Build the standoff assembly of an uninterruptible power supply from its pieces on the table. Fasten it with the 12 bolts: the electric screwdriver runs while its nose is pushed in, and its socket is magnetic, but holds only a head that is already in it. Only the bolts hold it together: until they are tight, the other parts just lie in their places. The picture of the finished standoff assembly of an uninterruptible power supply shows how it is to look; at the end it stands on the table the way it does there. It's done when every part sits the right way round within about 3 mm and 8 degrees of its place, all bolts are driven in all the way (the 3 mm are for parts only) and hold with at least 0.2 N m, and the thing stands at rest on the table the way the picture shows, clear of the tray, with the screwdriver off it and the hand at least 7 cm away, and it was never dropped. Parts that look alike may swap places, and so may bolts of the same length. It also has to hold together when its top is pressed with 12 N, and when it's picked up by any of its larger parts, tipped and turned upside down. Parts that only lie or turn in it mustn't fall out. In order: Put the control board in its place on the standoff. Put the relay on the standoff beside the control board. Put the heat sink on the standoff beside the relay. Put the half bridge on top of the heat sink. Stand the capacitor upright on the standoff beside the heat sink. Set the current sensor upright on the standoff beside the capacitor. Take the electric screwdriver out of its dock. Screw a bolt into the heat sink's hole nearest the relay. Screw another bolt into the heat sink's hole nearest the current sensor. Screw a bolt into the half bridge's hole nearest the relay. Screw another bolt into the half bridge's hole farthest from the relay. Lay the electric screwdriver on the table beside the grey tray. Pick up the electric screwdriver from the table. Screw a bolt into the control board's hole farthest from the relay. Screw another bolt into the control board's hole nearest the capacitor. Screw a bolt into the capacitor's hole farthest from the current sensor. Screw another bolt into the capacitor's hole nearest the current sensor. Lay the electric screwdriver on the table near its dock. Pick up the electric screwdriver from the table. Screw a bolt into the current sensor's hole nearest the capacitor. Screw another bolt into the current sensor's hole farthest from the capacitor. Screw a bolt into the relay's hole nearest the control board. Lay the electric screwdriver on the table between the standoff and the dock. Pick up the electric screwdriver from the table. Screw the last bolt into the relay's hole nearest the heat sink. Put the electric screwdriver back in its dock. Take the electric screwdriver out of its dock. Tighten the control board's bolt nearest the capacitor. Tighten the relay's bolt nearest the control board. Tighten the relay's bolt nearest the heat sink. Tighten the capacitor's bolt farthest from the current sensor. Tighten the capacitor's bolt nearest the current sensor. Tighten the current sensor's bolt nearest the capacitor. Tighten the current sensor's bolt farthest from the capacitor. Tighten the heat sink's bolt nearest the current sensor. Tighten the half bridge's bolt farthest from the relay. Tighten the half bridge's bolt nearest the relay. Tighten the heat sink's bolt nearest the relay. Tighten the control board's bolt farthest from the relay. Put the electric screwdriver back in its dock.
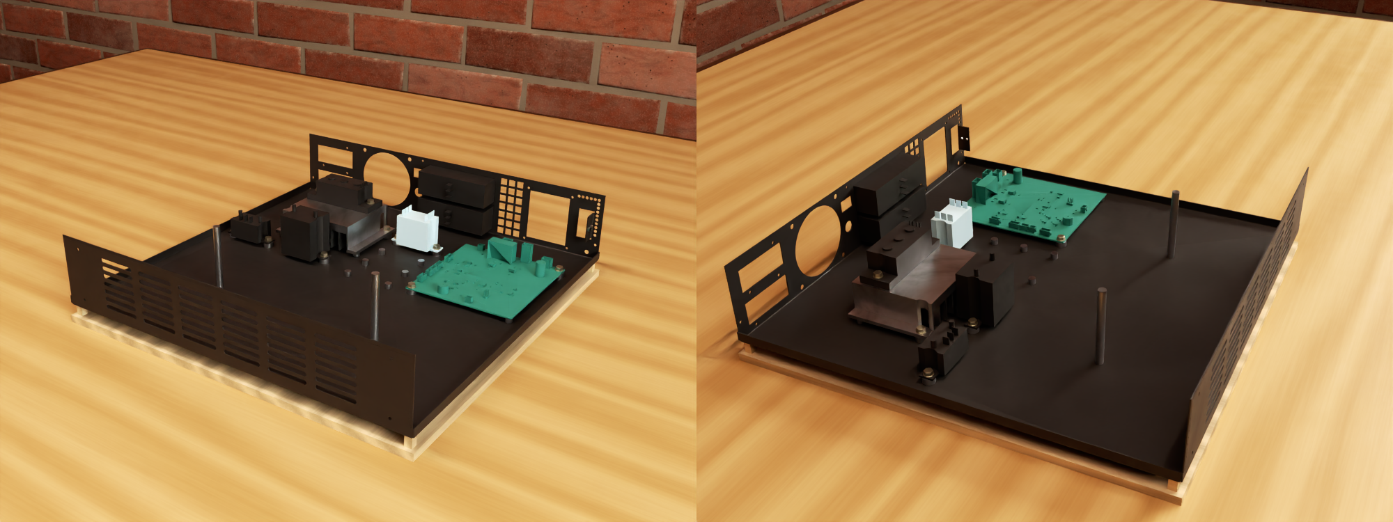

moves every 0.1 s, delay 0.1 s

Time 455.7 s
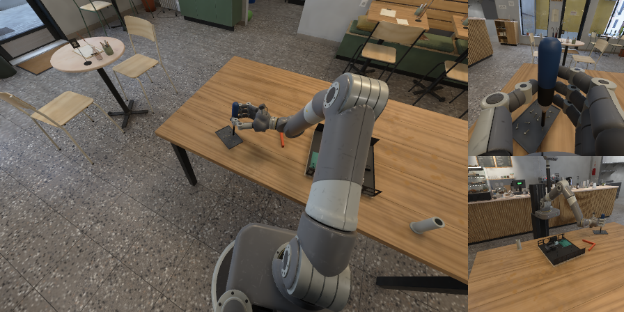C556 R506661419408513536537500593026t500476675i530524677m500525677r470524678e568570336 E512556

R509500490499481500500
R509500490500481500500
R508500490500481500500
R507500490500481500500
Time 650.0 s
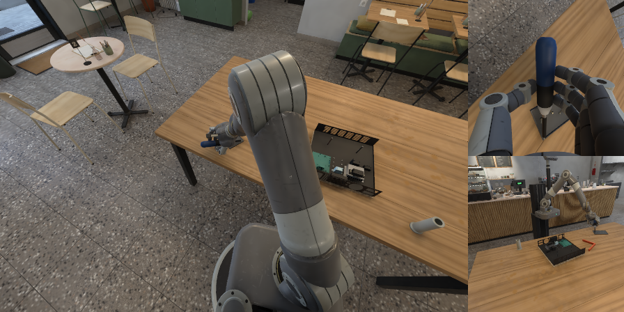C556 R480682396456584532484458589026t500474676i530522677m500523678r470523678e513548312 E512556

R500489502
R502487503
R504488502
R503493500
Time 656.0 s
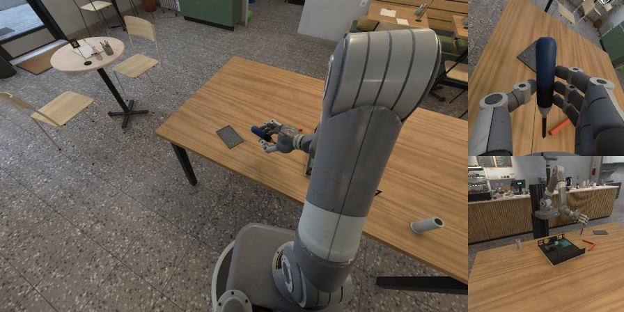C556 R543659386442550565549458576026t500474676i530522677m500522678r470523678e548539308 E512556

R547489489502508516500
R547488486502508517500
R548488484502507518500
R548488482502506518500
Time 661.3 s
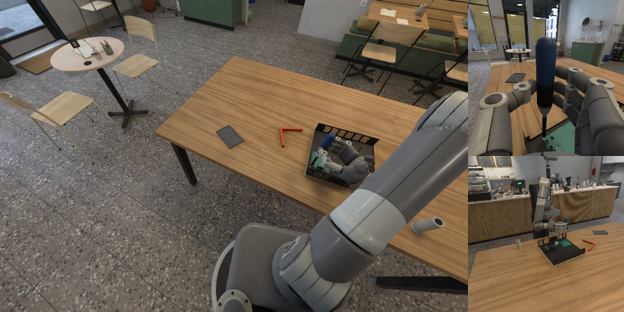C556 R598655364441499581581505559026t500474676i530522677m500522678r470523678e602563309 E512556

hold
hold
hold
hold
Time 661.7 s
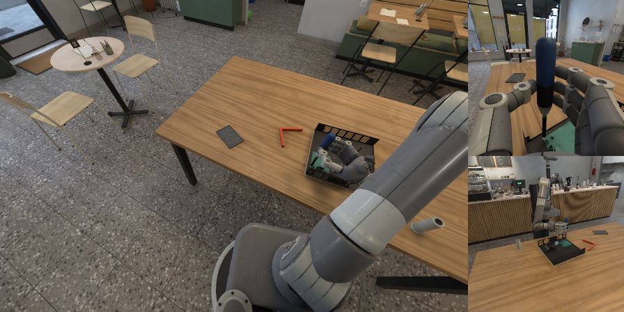C556 R598655364441499581581505559026t500474676i530522677m500522678r470523678e602563309 E512556

hold
hold
hold
hold
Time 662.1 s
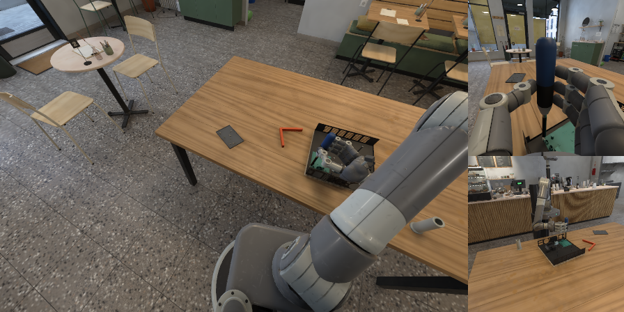C556 R598655364441499581581505559026t500474676i530522677m500522678r470523678e602563309 E512556

hold
hold
hold
R500498500
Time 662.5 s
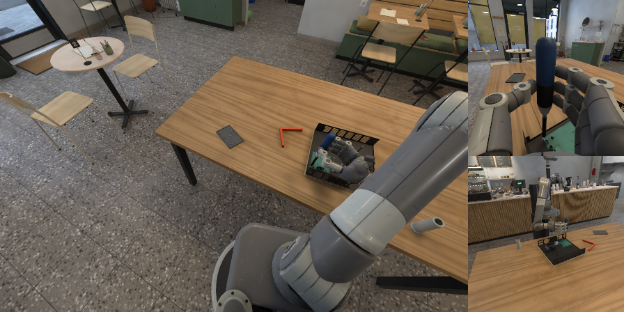C556 R598655364441499581581505559026t500474676i530522677m500522678r470523678e602563309 E512556

R501497500
hold
hold
R500500500r500486495
R500501500
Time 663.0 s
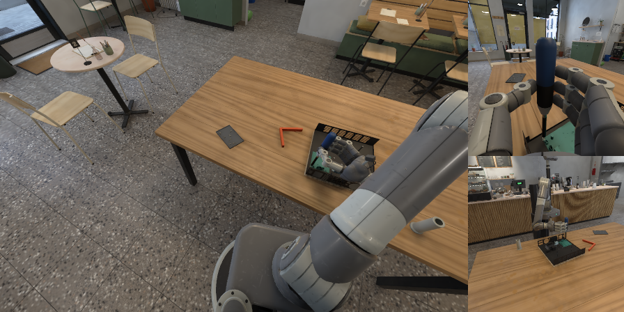C556 R598654364441499581580505559026t500474676i530522677m500522678r470523678e602562309 E512556

R500502499
R500502499
hold
hold
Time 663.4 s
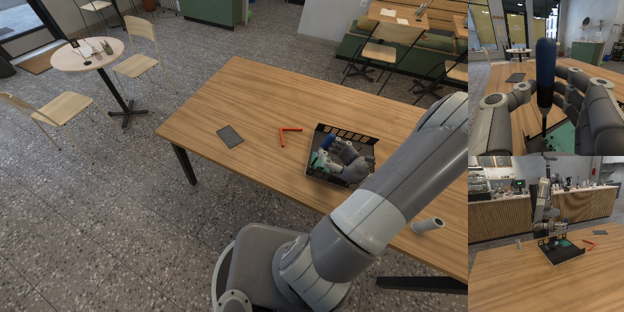C556 R598655364441499581580505559026t500474676i530522677m500522678r470523678e602563309 E512556

hold
hold
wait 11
R500500501
hold
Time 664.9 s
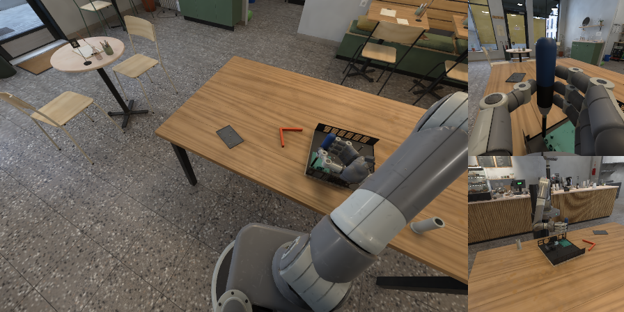C556 R598655364441499581580505559026t500474676i530522677m500522678r470523678e602563309 E512556

R499501501
R499501501
R499501500
R499502500
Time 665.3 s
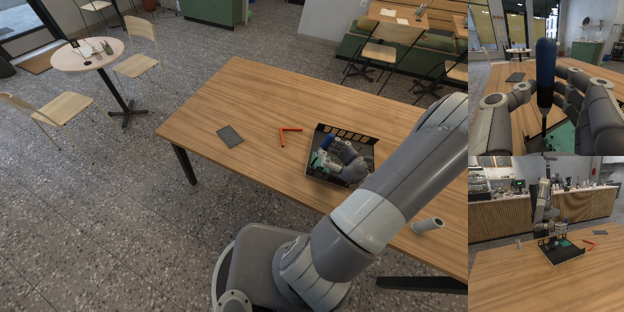C556 R598656364441499581580505559026t500474676i530522677m500522678r470523678e603563309 E512556

R500502500
R500501500
hold
hold
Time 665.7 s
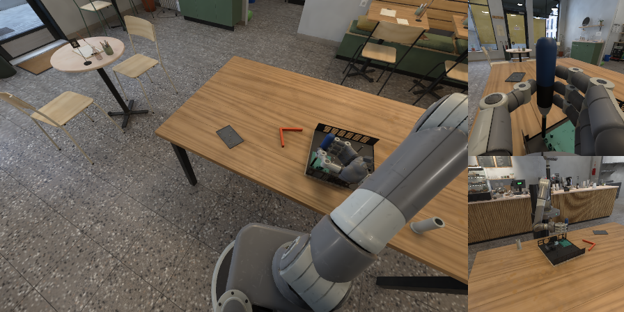C556 R598657364441499581580505559026t500474676i530522677m500522678r470523678e603564310 E512556

R500501500
hold
hold
hold
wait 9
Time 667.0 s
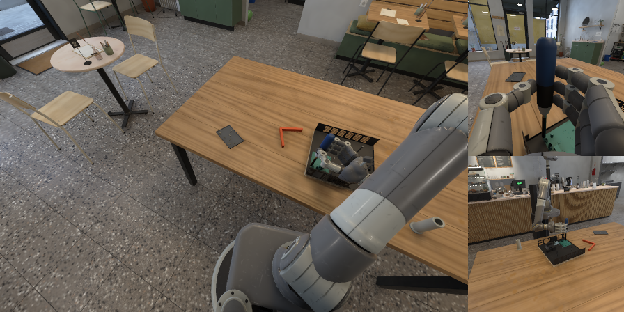C556 R598657364441499581580505559026t500474676i530522677m500522678r470523678e603564310 E512556

hold
R500499500
R500497500
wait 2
R500500501
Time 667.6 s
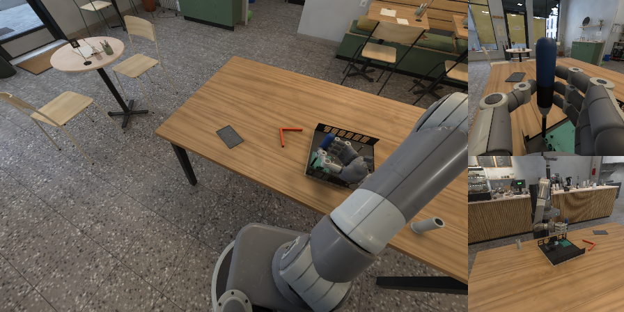C556 R598656364441499581580505559026t500474676i530522677m500522678r470523678e603564309 E512556

R500501501
R500501500
R500501500
hold
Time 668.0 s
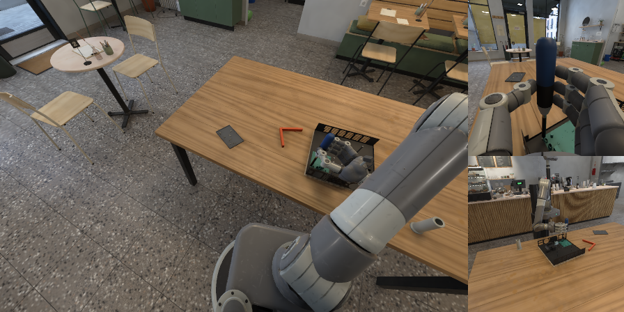C556 R598657364441499581580505559026t500474676i530522677m500522678r470523678e603564310 E512556

hold
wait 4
Rr500487496
hold
hold
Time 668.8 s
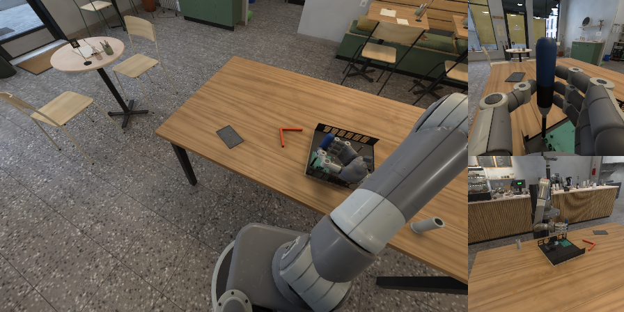C556 R598657365441499581580505559026t500474676i530522677m500522678r470523678e603564310 E512556

hold
hold
hold
hold
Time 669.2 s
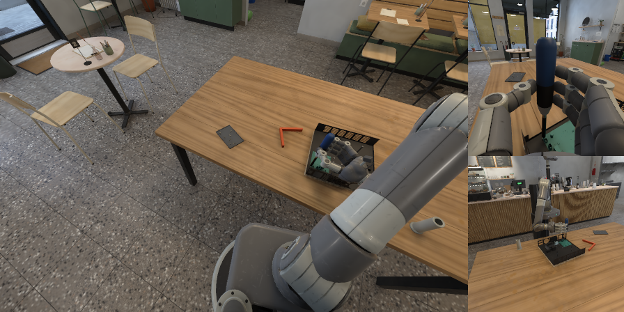C556 R598657365441499581580505559026t500474676i530522677m500522678r470523678e603564310 E512556

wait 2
R500499499
R501497499
R501496500
hold
R500500500
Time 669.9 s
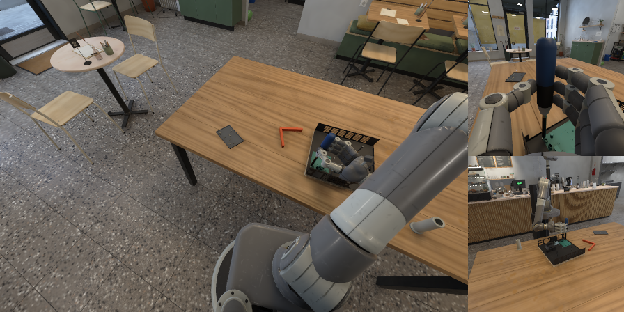C556 R598656364441499581580505559026t500474676i530522677m500522678r470523678e602563309 E512556

R500502499
hold
R500501500
hold
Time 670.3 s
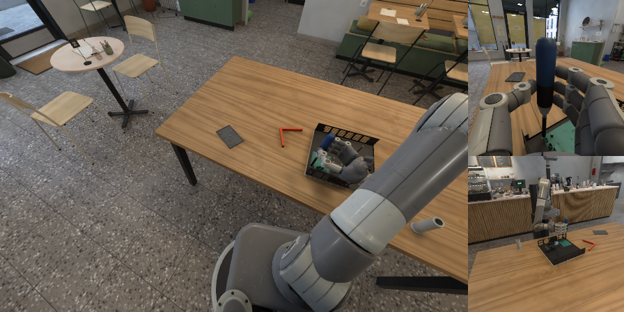C556 R598656364441499581580505559026t500474676i530522677m500522678r470523678e603564309 E512556

hold
hold
hold
hold
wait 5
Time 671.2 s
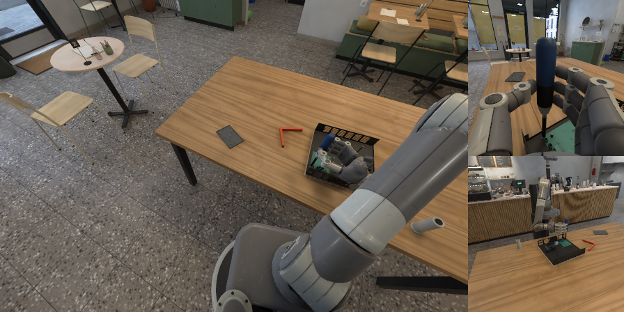C556 R598657364441499581580505559026t500474676i530522677m500522678r470523678e603564309 E512556

hold
hold
hold
Rm500485494
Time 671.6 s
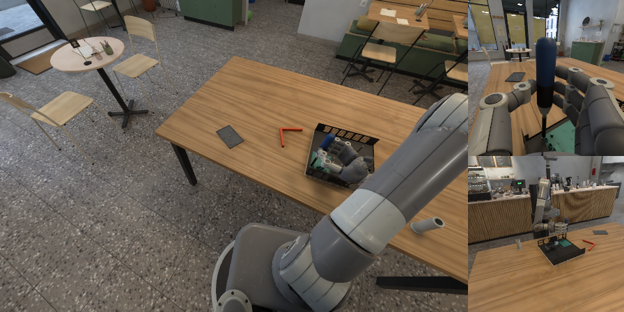C556 R598657364441499581580505559026t500474676i530522677m500522678r470523678e603564309 E512556

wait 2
R500498500
R499496499
R499496499
R500498500
